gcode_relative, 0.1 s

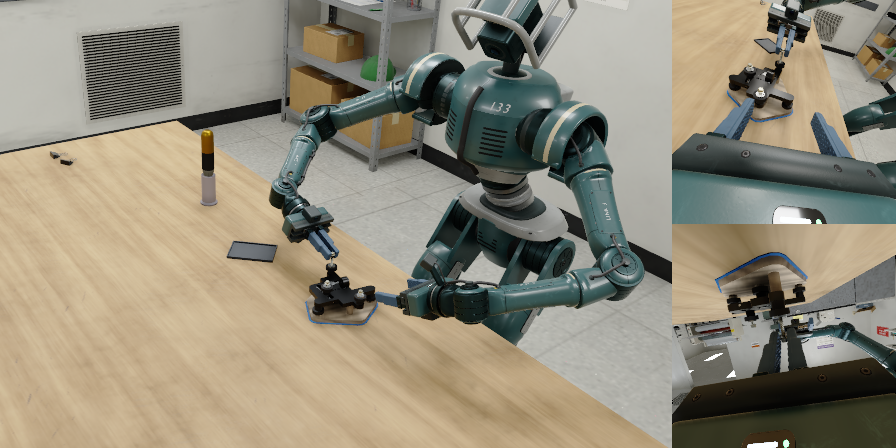R 483 -62 95, 2 95 -31, -100 1 -4, 11. L 463 141 98, 0 -93 -37, -100 0 0, 80. Base. Camera 1401 1041 948, -57 -67 -48, -78 62 6

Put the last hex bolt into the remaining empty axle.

T1 G91 G1 X0.1 Y0.0 Z-2.6 A0.0 B0.0 C0.0 S0.0
